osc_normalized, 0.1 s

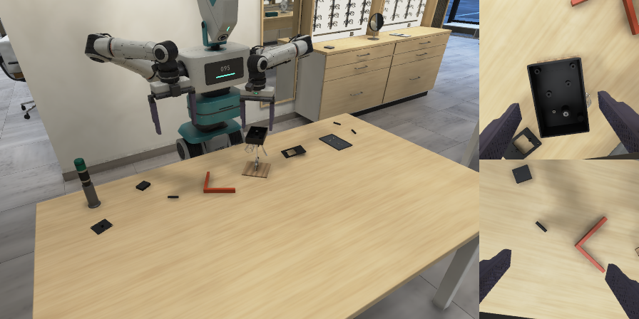R 371 -349 312, 0 0 -100, 0 100 0, 128. L 411 -15 227, 0 0 -100, -75 -66 0, 104. Base. Camera 1342 -708 784, -71 46 -53, 56 83 -3

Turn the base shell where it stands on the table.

[0.000, 0.000, 0.000, 0.000, 0.000, 0.000, -1.00, 0.003, -0.003, -0.041, 0.000, 0.000, 0.000, -0.63, 0.000, 0.000, 0.000]
